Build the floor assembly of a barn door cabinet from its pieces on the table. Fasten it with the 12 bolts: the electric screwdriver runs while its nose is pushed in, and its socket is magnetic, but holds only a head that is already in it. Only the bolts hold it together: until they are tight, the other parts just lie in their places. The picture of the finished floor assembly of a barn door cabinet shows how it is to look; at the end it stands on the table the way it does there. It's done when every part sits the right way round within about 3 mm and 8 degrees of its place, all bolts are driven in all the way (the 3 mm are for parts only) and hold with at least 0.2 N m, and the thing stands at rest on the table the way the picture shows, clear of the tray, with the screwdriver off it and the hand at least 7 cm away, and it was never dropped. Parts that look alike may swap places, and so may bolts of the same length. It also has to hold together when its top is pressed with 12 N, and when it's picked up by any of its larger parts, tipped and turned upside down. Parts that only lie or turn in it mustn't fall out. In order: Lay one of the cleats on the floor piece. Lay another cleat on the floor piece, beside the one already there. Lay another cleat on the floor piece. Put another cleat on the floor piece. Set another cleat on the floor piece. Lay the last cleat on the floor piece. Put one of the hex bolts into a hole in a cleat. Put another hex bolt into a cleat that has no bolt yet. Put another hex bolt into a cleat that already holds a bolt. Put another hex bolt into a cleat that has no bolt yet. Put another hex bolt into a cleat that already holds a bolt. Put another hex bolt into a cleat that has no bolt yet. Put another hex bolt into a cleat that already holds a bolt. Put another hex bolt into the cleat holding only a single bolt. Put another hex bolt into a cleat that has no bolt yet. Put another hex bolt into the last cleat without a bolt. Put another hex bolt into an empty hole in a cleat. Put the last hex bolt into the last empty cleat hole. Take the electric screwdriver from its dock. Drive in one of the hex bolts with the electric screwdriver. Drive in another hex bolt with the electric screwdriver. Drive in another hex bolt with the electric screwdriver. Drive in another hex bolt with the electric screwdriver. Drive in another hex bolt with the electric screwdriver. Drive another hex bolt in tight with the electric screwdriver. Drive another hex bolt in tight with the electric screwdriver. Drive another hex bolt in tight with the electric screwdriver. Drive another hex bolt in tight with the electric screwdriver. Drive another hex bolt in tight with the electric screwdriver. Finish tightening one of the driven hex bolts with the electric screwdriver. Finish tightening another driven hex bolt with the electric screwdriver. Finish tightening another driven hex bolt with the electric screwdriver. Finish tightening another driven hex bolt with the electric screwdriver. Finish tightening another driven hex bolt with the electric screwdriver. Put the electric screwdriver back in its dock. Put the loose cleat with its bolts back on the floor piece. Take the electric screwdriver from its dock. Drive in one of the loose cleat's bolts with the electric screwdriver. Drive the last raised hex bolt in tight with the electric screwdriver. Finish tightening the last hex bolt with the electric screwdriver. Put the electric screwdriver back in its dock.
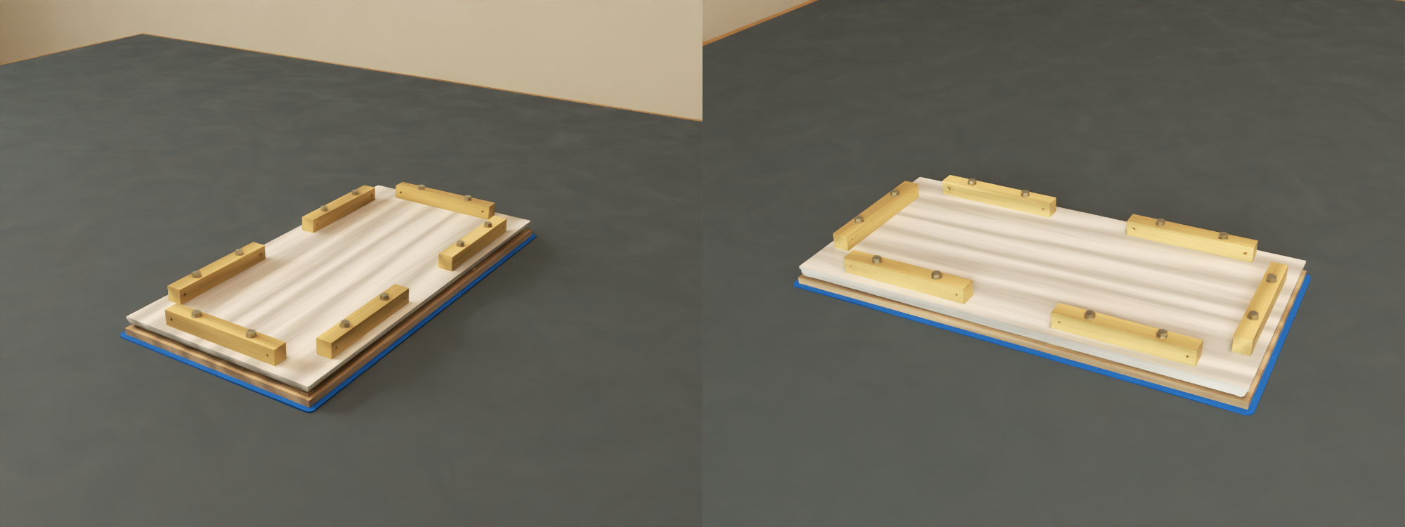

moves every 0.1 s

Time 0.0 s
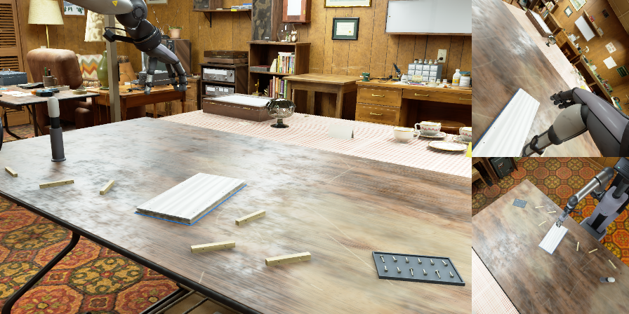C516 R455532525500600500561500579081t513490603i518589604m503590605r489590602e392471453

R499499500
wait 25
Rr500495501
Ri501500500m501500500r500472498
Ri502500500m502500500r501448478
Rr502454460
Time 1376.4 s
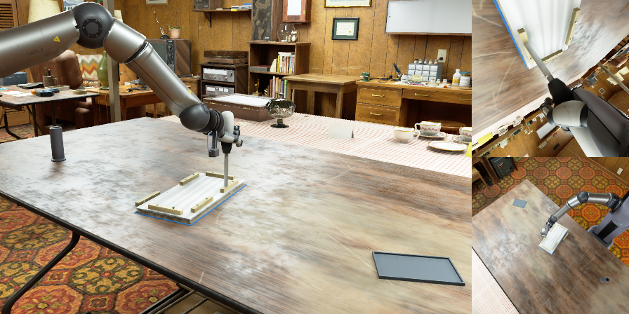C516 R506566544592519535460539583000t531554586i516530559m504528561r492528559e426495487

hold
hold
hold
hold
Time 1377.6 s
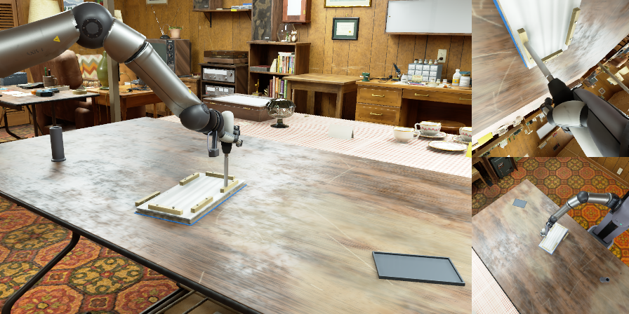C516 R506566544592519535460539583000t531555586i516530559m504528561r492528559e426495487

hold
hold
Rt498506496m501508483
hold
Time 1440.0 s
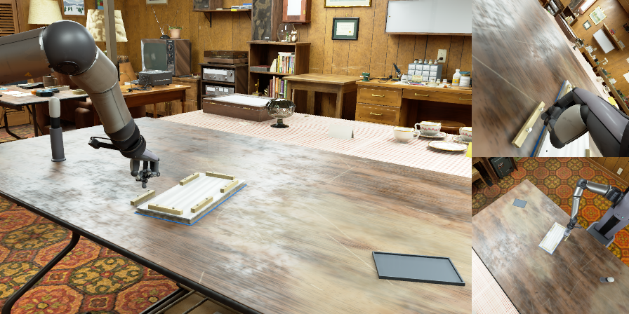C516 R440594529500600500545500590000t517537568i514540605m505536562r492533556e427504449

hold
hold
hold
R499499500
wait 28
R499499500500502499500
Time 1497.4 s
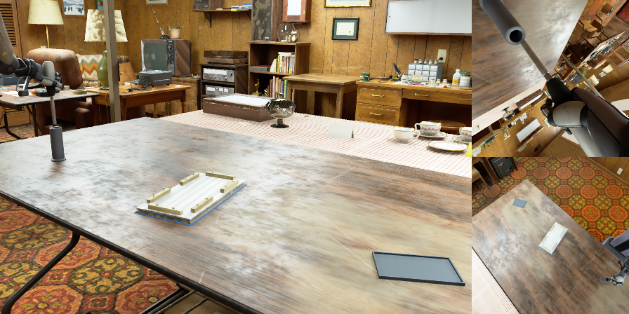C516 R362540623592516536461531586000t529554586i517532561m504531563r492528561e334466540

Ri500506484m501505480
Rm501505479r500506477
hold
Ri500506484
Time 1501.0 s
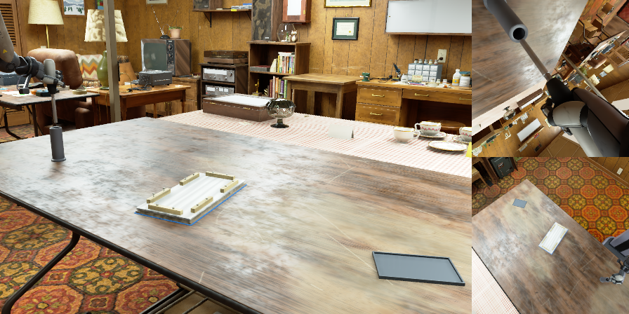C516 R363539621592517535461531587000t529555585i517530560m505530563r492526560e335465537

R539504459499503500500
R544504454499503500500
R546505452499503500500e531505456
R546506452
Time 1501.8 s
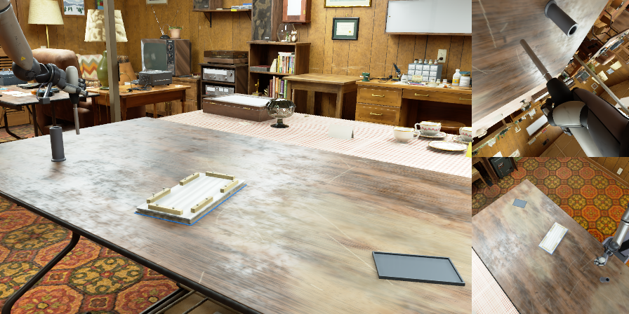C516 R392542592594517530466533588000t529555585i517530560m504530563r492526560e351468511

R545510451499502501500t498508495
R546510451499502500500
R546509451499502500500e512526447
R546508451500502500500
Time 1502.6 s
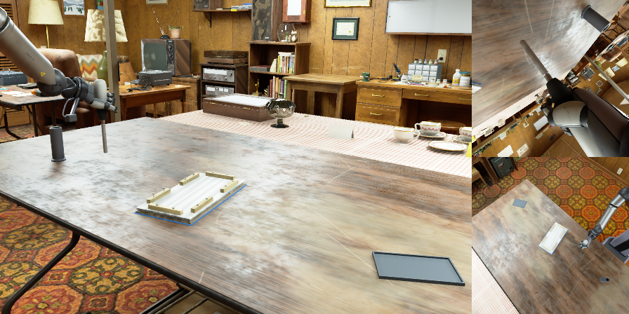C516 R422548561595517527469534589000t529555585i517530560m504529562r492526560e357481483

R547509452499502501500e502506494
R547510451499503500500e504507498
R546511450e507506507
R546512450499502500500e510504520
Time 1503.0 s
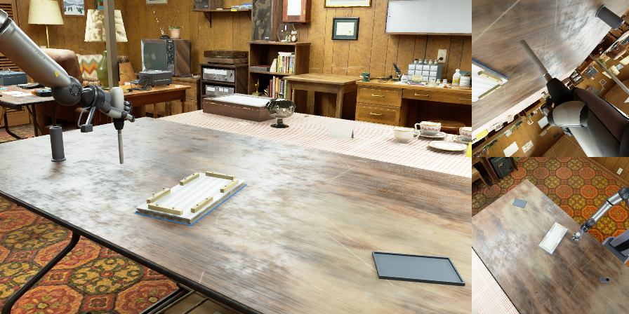C516 R437552546596517524471534590000t529555585i517530560m504529562r492526560e358483482

R545512451499502501500e513505529
R545512453498502501500t497508495
R544511455498502501500
R543509457499503501500
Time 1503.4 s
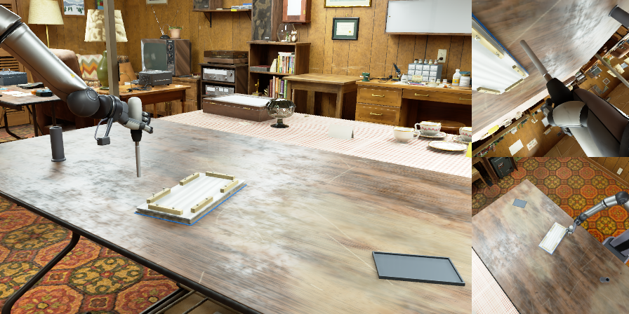C516 R452556530596518522473535590000t529555586i516530560m504529562r492526560e363486489

R536509464499503500500
R527507472499503500500
R515504484
R507501492t498508495
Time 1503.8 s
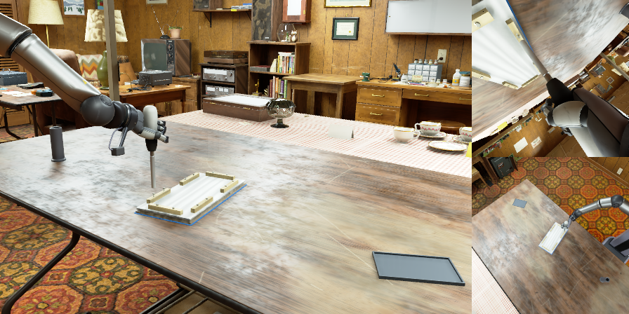C516 R462559520596518519475536590000t529555586i516530560m504529562r492526560e367494490

hold
R499499499i500506482
Rm501506478
hold
hold
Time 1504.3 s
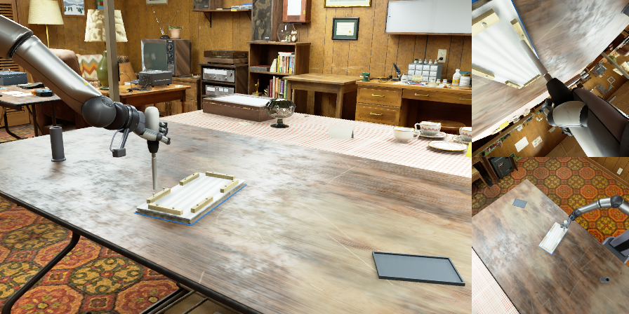C516 R463559519597518519476536590000t529555585i517530560m505529562r492526560e367495490

Rt498508494
hold
Rt499508494
hold
hold
Rt498508495
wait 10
Ri499506482
hold
Rt499508495
hold
hold
hold
hold
hold
hold
R498499501
R497502504500500501500t498507495
R495505506500500502500
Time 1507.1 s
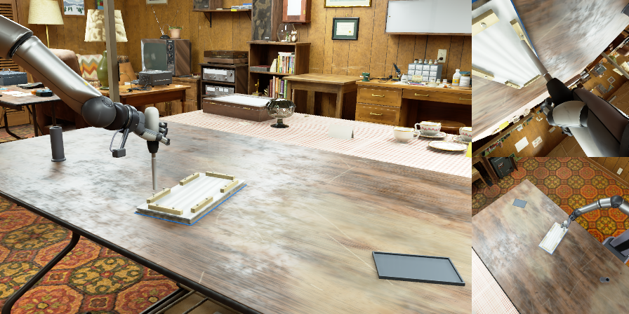C516 R462559520597518519476536590000t531555585i517530560m505529562r492526560e367495490

R495506506
R496506505m500506479
R497504503
R498503501
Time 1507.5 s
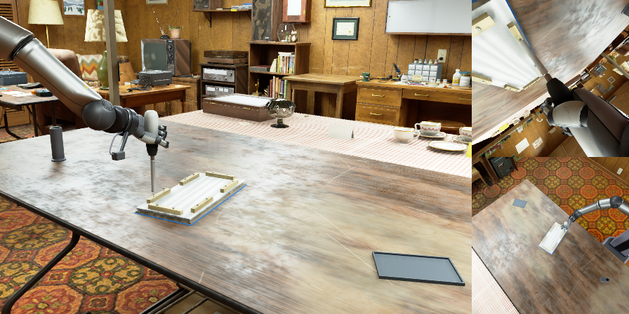C516 R462562521596519519475536590000t530555585i517530560m504529562r492526560e367496490

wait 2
R499499501
hold
Rt497507496
hold
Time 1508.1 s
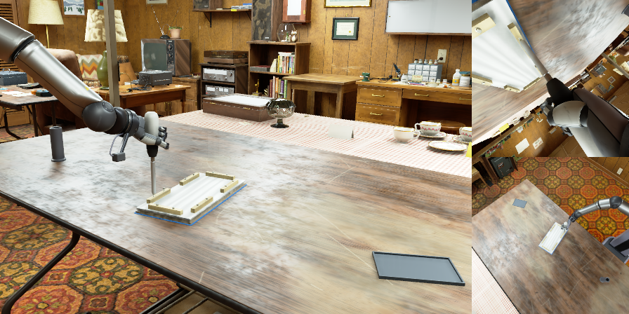C516 R462563521596519519475536590000t530555585i517530560m504529562r492526560e368496490

R498498500
hold
Rt498507496
hold
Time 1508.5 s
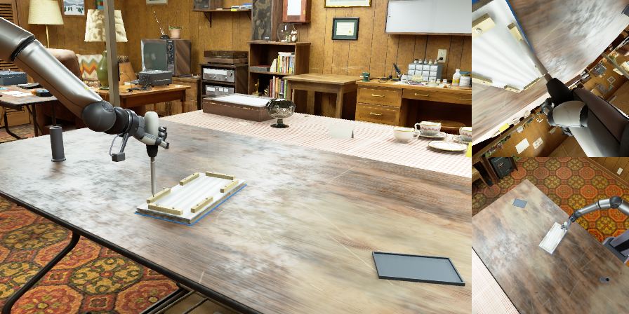C516 R462563521596519519475536590000t530555586i516530560m504529562r492526560e368496490

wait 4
Rt498507495
hold
R498499500
hold
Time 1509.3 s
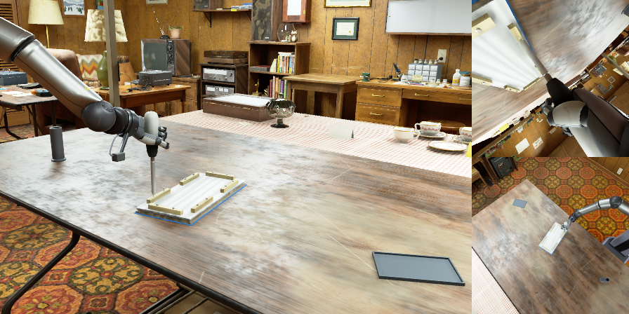C516 R462563521596519519475536590000t530555586i516530560m504529562r492526560e368496490

Rm501506479
hold
R499499500
hold
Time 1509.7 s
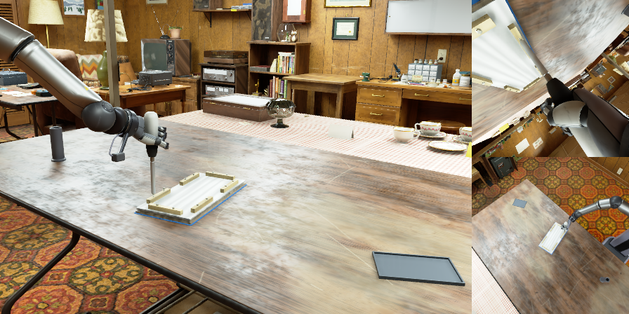C516 R462563521596519519475536590000t530555586i516530560m505529562r492526560e368496490

hold
Rt499506496
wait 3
Ri500506482
hold
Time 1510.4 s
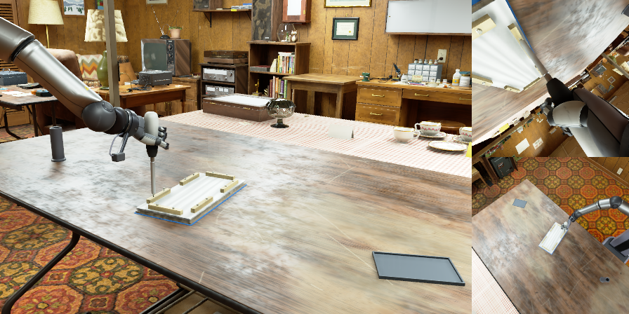C516 R462563521596520519475536590000t530555586i517530560m505529562r492526560e368496490

hold
hold
hold
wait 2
R499500500
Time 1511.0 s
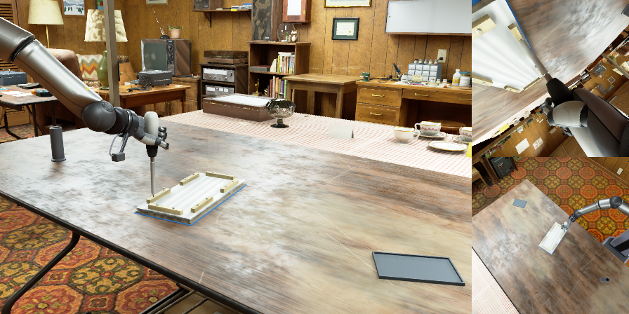C516 R462563521596520519475536590000t531555586i517530560m505529562r492526560e368496490

Rt498506496
R499501500
Ri499506482
R500502500
hold
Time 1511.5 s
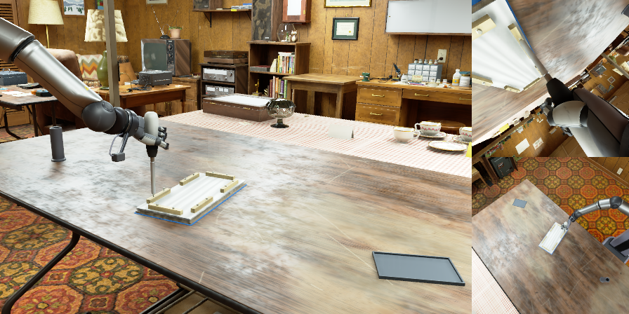C516 R462563521596520519475536590000t530555585i517530560m505529562r492526560e368496490

R500502500
hold
hold
hold
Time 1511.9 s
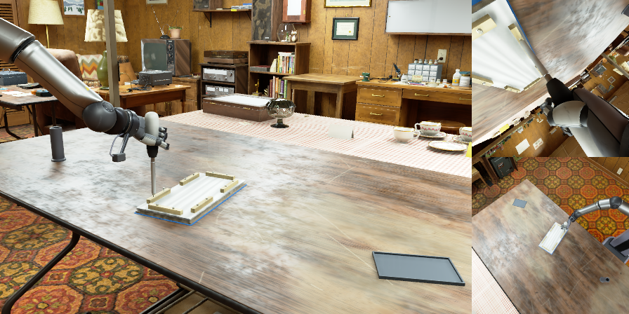C516 R462563521596520519475536590000t530555585i517530560m505529562r492526560e368497491

hold
hold
hold
hold
hold
hold
Rm500507479
hold
hold
Rt497506496
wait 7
Rt499507496
hold
hold
hold
hold
hold
Rm501506479
hold
hold
hold
hold
hold
R499502500
hold
R499503500
hold
R499504500
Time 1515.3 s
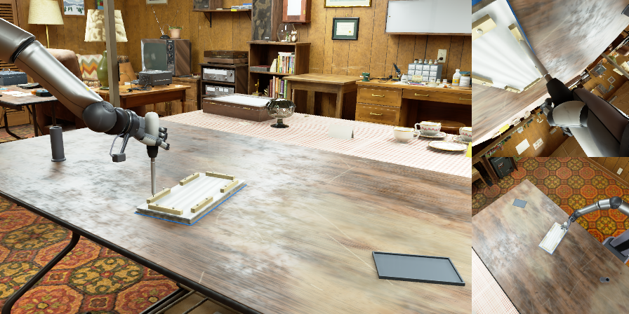C516 R462563521596520519475536590000t530555586i516530560m505529562r492526560e368497491

Ri500506483
hold
R499503499
hold
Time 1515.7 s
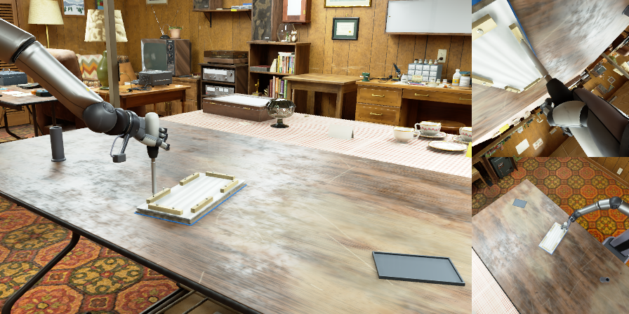C516 R462563521596520519475536590000t530555586i517530560m505529562r492526560e368497491

hold
hold
hold
hold
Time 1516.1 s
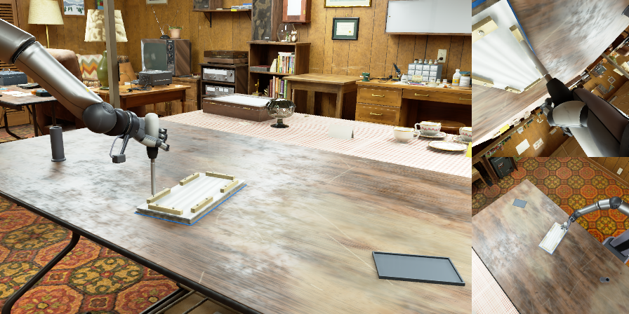C516 R462564521596520519475536590000t530555586i517530560m505529562r492526560e368497491

hold
hold
hold
hold
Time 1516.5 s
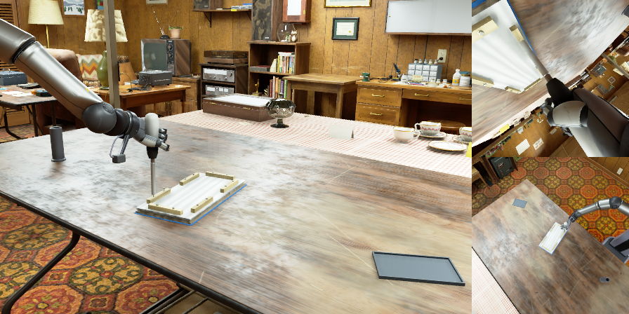C516 R462564521596520519475536590000t530555586i517530560m505529562r492526560e368497491

R499502500
hold
R499503500
hold
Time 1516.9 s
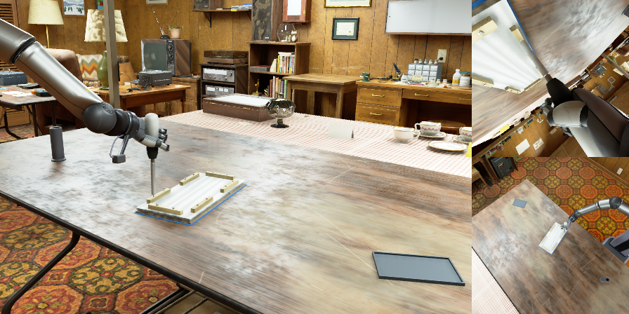C516 R462564521596520519475536590000t530555586i517530560m505529562r492526560e368497491

R499503500
R499503500i500507483
Rt498508495
hold
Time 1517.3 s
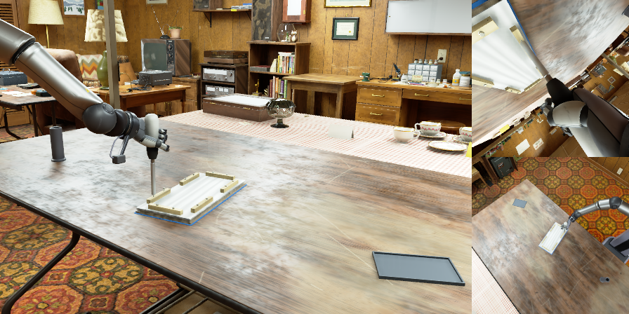C516 R462564521596520519475536590000t530555586i517530560m505529562r492526560e368498491

hold
hold
hold
hold
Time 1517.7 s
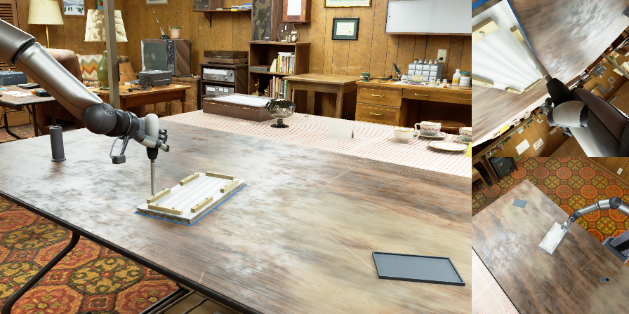C516 R462564521596520519475536590000t530555586i517530560m505529562r492526560e368498491

hold
hold
hold
hold
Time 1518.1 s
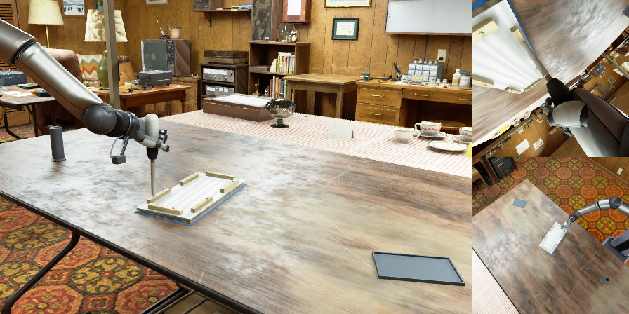C516 R462564521596520519475536590000t530555586i517530560m505529562r492526560e368498491

hold
hold
R499503500i499507483
R499504500
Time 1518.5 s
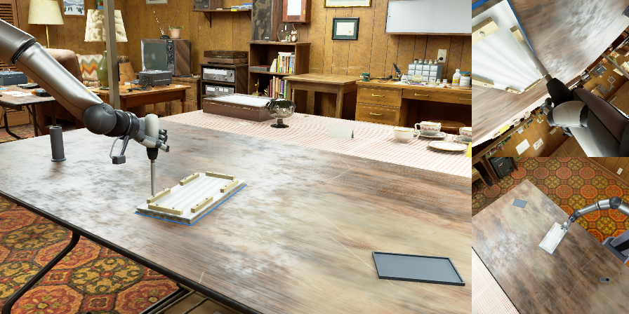C516 R462564521596520519475536590000t530555586i517530560m505529562r492526560e368498491

hold
R499504501
hold
hold
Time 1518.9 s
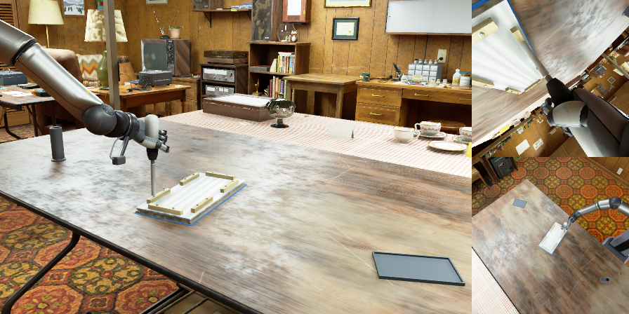C516 R462565521596520519475536590000t530555586i516530560m505529562r492526560e368498491

R499504500
hold
Rt497507496
Ri500507483
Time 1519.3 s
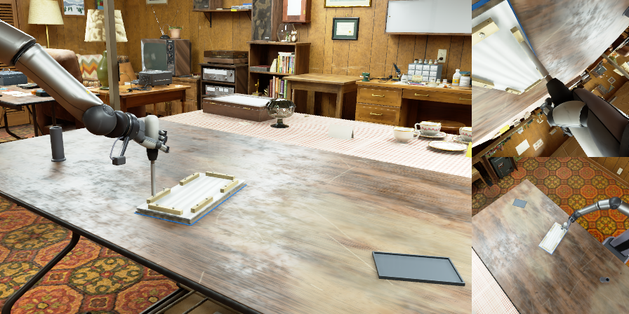C516 R462565521596520519475536590000t530555586i516530560m505529562r492526560e368498491

hold
hold
Rt498507495
hold
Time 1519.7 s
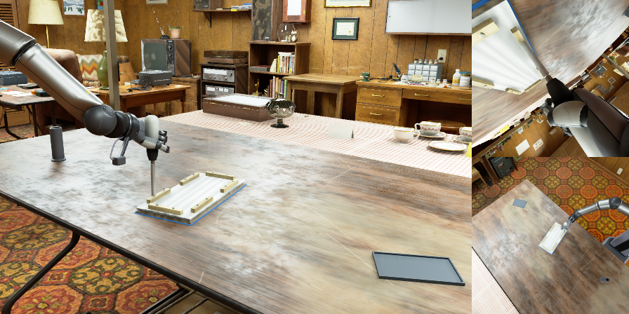C516 R462565521596520519475536590000t530555586i516530560m505529562r492526560e368498491

hold
hold
hold
hold
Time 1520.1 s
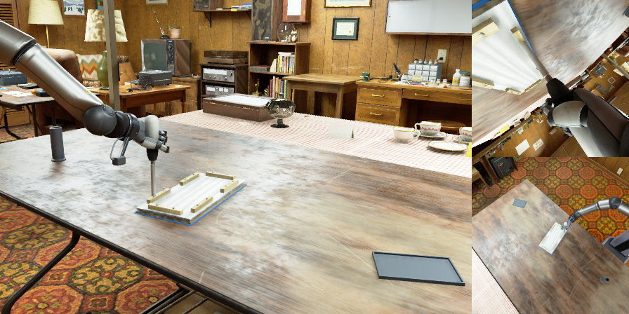C516 R462565521596520519475536590000t530555586i516530560m505529562r492526560e368498491

hold
hold
Rt499507496
hold
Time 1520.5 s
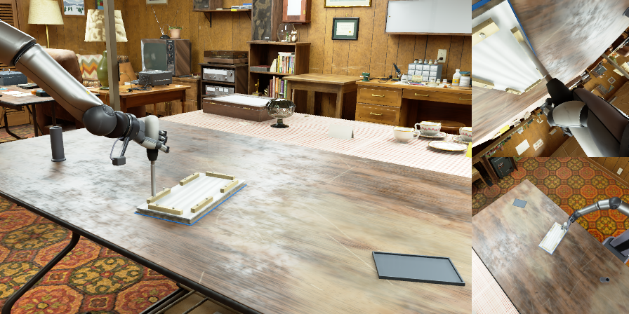C516 R462565521596520519475536590000t530555586i516530560m505529562r492526560e368498491

hold
hold
hold
hold
